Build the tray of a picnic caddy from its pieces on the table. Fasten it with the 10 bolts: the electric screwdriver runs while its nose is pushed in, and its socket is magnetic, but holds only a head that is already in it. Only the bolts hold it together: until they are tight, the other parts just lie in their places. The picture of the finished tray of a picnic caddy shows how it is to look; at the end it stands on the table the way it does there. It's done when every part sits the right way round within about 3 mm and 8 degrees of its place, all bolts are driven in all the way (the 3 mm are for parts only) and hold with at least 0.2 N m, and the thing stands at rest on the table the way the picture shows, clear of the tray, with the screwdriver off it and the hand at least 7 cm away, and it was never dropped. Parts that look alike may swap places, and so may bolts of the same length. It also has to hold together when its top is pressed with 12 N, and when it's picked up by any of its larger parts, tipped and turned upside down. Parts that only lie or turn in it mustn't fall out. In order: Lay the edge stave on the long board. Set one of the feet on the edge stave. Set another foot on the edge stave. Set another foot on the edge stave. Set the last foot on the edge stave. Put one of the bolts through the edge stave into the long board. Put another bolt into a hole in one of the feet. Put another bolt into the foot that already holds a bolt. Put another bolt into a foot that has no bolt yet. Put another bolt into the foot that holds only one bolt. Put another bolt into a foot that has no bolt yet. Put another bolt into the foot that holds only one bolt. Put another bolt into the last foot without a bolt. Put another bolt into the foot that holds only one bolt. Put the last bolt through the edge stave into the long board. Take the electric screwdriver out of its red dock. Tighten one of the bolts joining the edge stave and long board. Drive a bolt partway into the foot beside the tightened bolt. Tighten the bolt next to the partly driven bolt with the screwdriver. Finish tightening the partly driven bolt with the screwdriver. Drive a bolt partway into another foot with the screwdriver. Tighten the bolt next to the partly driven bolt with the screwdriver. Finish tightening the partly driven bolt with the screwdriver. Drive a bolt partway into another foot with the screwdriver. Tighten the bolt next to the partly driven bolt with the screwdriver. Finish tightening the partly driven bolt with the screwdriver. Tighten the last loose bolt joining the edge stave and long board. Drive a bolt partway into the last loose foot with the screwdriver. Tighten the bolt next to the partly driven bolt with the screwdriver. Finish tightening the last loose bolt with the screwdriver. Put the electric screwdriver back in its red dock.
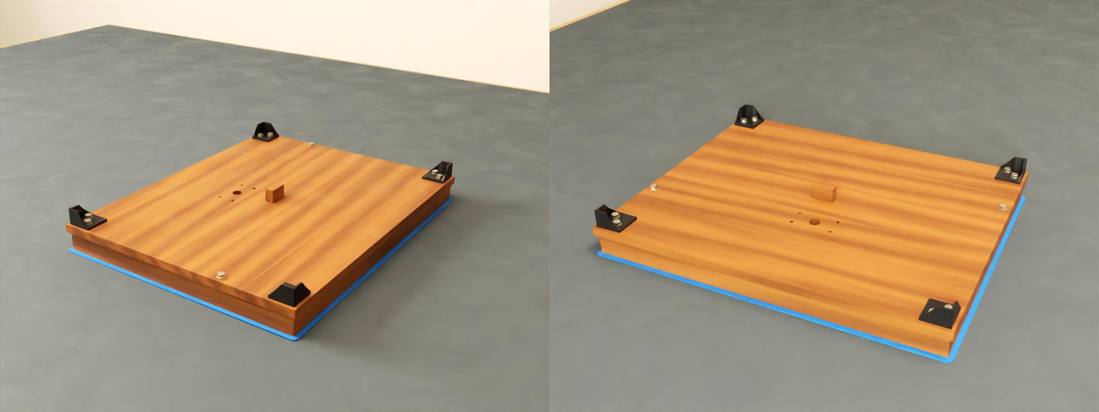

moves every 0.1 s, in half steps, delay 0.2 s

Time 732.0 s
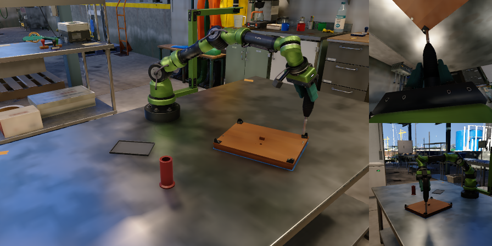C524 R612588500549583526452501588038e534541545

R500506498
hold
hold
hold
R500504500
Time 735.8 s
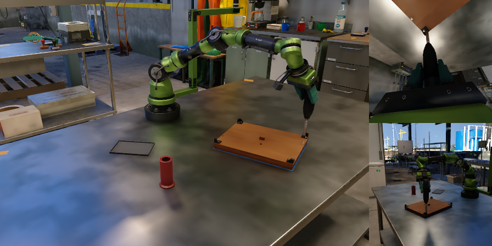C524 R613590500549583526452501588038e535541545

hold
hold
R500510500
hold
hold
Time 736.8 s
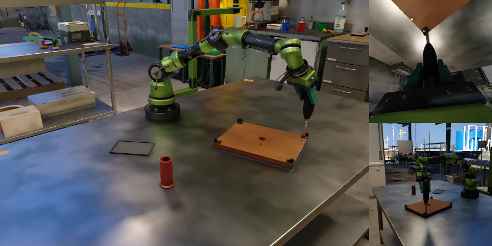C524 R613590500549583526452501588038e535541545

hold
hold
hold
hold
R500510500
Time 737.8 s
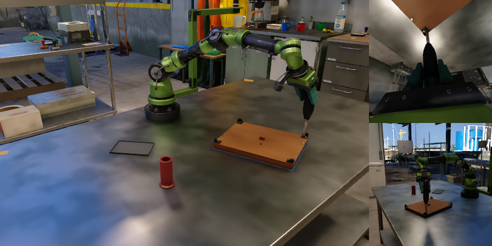C524 R613590500549583526451501587038e535542545

hold
hold
hold
hold
hold
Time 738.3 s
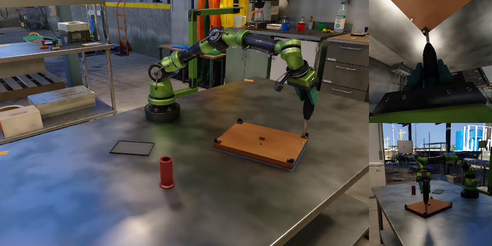C524 R613590500549583526452501588038e535542545

hold
hold
R500502502500496500500
R500494502500492500500
R500492500500492500500
R500492500
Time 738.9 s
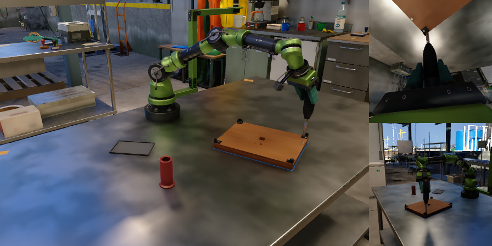C524 R613589500548583527449501586038e535542544

R500488500500508500500
R500486500500518500500
R498480500
R498482500502498500500
R500482500502494498500
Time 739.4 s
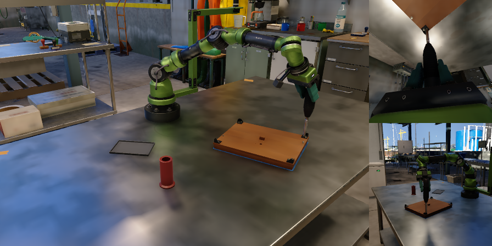C524 R613587500549584524455501589038e535540546

R500492500500496498500
hold
hold
hold
hold
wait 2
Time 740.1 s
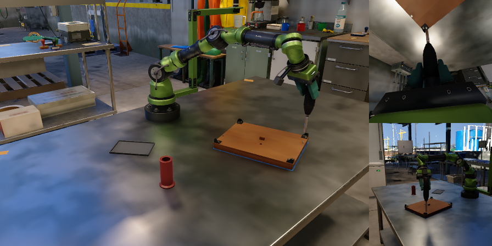C524 R613586501549583526452501588038e534540544

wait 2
R499500496
R500504488
R499508484
R500506488
R501504494
R504500497
R502500498
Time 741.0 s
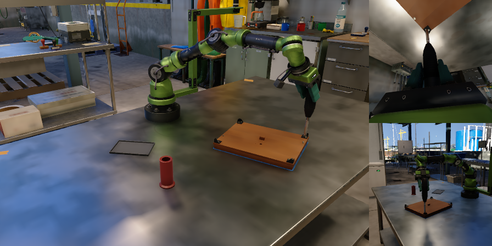C524 R613588498549583526452501588038e534543542

R500502500
R500504500
R500508500
R500512500
R500514500
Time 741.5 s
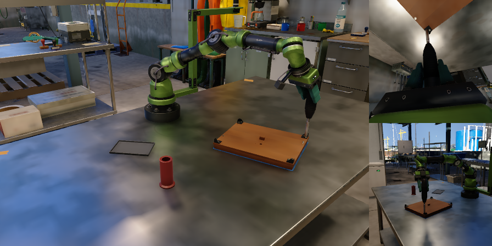C524 R614588498549583525452502588038e534543542

R500514500
hold
hold
hold
R500510500
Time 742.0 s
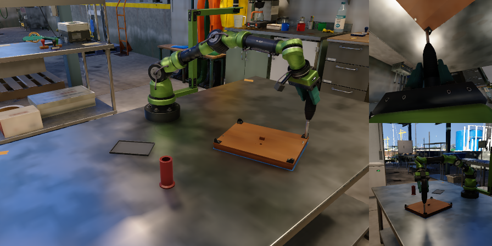C524 R614590498550583526452502588038e535543542

hold
hold
hold
hold
R500510500
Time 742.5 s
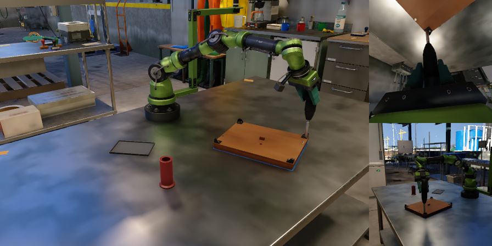C524 R614590497550583526452502588038e535543542

hold
R500510500
hold
hold
R502510500
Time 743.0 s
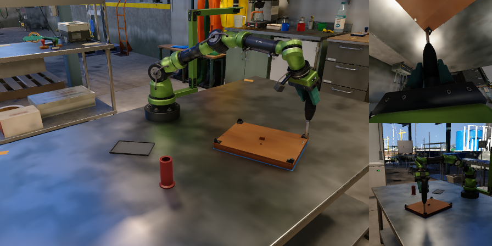C524 R614590498550583526452502588038e535543542

hold
R500510500
R500512500
hold
hold
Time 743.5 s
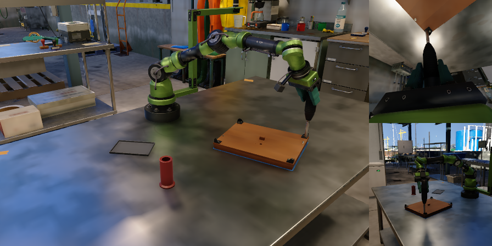C524 R614590497550583526452502588038e535544542

hold
hold
hold
hold
R500510500
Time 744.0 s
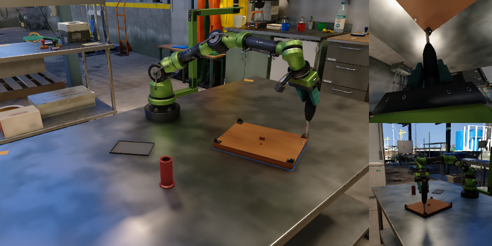C524 R614590498549583526451502587038e535544541

hold
hold
hold
hold
hold
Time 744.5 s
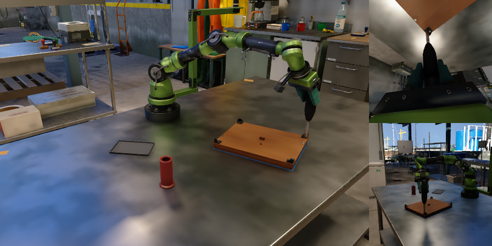C524 R614590497550583526452502588038e535544542

hold
hold
R500508500
R502500500500496502500
R502494500500492502500
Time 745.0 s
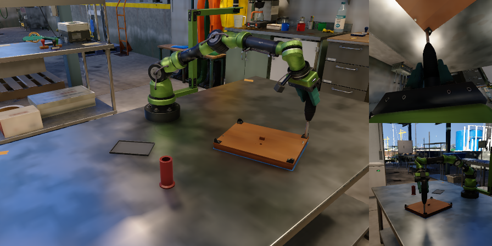C524 R614590497550583526452502588038e535544542

R500494500500492500500
R500492500500498500500
R500488500500512500500
R500484500500518500500
R500476500500508500500
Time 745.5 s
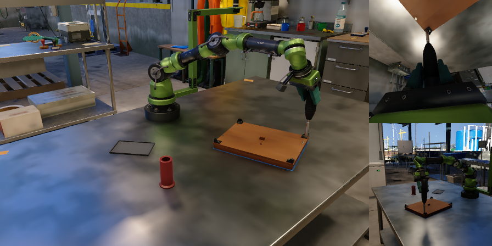C524 R614589497548583527449501586038e535544541

R500474498500496498500
R498484498500494498500
hold
hold
hold
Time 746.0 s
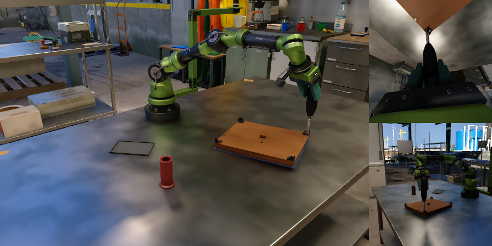C524 R614586497550583525452502588038e534543541

hold
hold
hold
hold
hold
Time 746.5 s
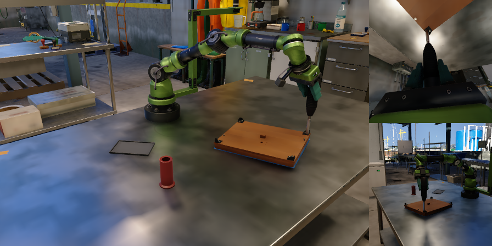C524 R614586497550583525452502588038e534543541

hold
hold
hold
R498500500
R498504500
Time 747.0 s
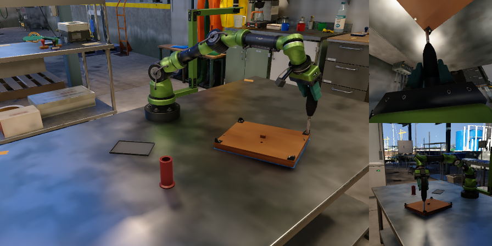C524 R614586497550583525452502588038e534543541

R498508502501500504500
R498512502
R496514501
R496512501
R496510501
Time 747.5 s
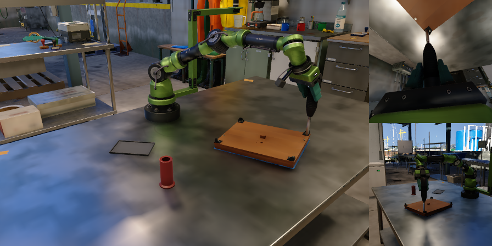C524 R614587497550583525452502588038e534543541

R496508503
R496508503
hold
R496506501
hold
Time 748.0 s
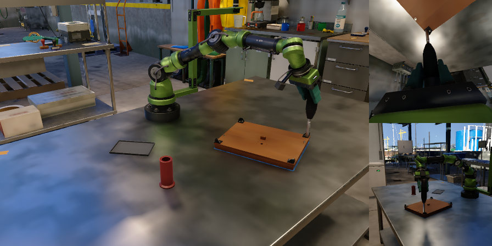C524 R614589497550583525452503588038e535543542

hold
hold
hold
hold
hold
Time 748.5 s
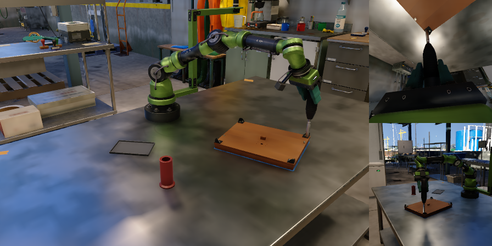C524 R614589497550583525452502588038e535544541

hold
hold
hold
hold
hold
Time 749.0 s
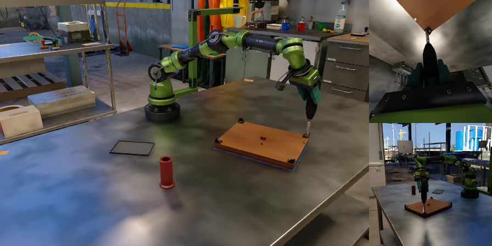C524 R614589497550583525452502588038e535544541

hold
R494504503500498500500
R489504508496498493500
R482502514491500485500e501458559
R475502519486500480500
